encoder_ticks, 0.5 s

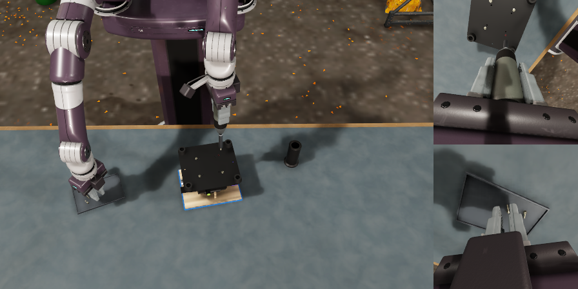R joints 6 74 18 58 0 30 -63, 533 -238 36, -1 1 -100, 83 -55 -1, 14. L joints -8 38 -7 113 -1 37 116, 452 135 298, -1 1 -100, -95 -30 1, 35. Torso joints 813. Base. Camera 1145 117 1101, -59 1 -81, 2 100 -1
2117,2890,2256,2708,2051,2390,1331,14,1956,2479,1965,3337,2040,2464,3372,35,813,0,0,2048

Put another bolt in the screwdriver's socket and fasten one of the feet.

2118,2898,2257,2703,2051,2383,1332,14,1956,2478,1964,3338,2040,2466,3372,26,813,0,0,2048
